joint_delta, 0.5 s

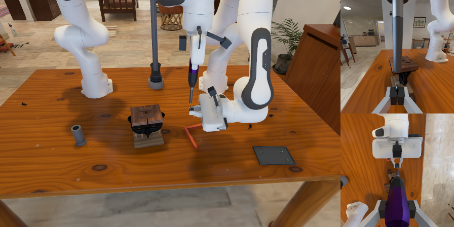R joints 11 24 45 86 -17 77 -26, 502 130 385, 1 0 -100, 99 -10 1, 32. L joints 3 25 -2 133 87 92 22, 504 140 181, -9 -100 0, -100 9 0, 2. Camera 1118 3 669, -78 6 -63, 7 100 1

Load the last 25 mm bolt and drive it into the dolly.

R501503499504499494501491 L500500500500500500500503
